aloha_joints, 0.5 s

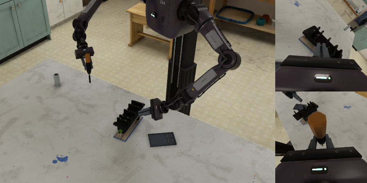R joints 51 69 -77 93 -37 27 38, 487 -220 239, 20 74 -64, 97 -26 0, 28. L joints 10 67 -67 94 9 19 -105, 430 218 138, 58 -67 -46, -51 -74 44, 6. Torso joints 890. Base. Camera 1302 1258 1332, -50 -62 -61, -78 62 1
[0.180, 1.165, -1.161, 1.648, 0.151, 0.330, -1.841, 0.06, 0.892, 1.200, -1.352, 1.620, -0.652, 0.468, 0.659, 0.25, 0.890, 0.000, 0.000, 0.000]

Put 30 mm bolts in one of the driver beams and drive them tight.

[0.133, 0.952, -1.199, 1.465, 0.498, 0.634, -2.296, 0.03, 0.892, 1.201, -1.351, 1.620, -0.652, 0.470, 0.660, 0.00, 0.890, 0.000, 0.000, 0.000]
